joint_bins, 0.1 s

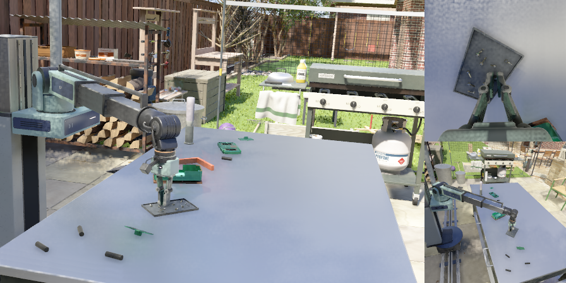R joints 39 88 200 202 0 -88 -113, 717 -545 21, 1 -1 -100, -96 28 -1, 6. Torso joints 555. Base. Camera 1165 -1958 555, -21 95 -23, 97 22 5

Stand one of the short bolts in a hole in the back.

128 128 128 128 128 128 129 0 128 128 128 128
